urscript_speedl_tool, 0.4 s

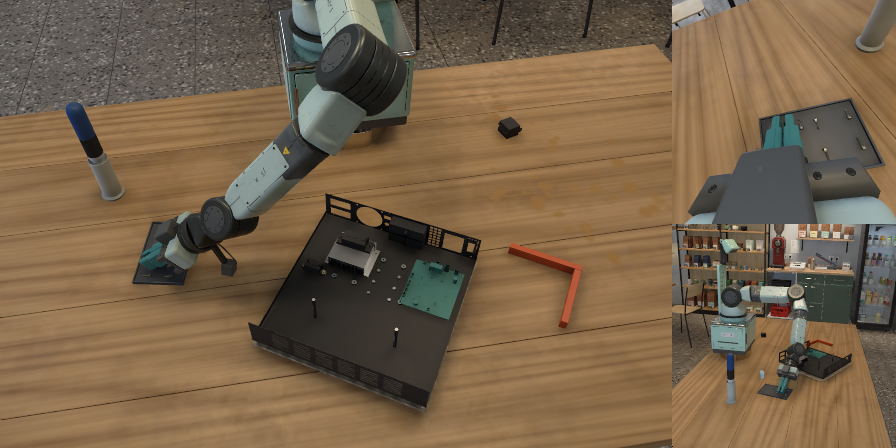R -365 865 650, -77 63 9, 11 0 99, 6. Camera 892, -2 76 64, 100 2 0

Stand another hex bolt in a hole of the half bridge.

speedl(in_tool([0.009, 0.011, -0.149, -0.02, -0.10, -0.73]), a=5)
rq_move(245)
